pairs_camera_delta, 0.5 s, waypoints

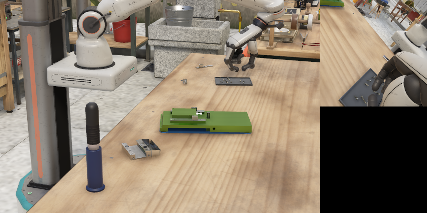R 326 -143 2183, -1 95 33, -98 6 -20, 1, tips 24 50 155, 26 83 157, 9 62 105, -14 57 94, -30 56 85. Base. Camera 1415, 0 -94 -34

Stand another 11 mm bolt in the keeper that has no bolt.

position x=+1 y=+2 z=+2 rotation rx=+0.8 ry=+0.3 rz=-0.6 thumb thumb_x=+0 thumb_y=+0 thumb_z=+0 index index_x=+0 index_y=+0 index_z=+0 middle middle_x=+0 middle_y=-1 middle_z=+0 ring ring_x=+0 ring_y=+0 ring_z=+0 little little_x=+0 little_y=+0 little_z=+0 | base forward=+0 left=+0 turn_left=+0.0
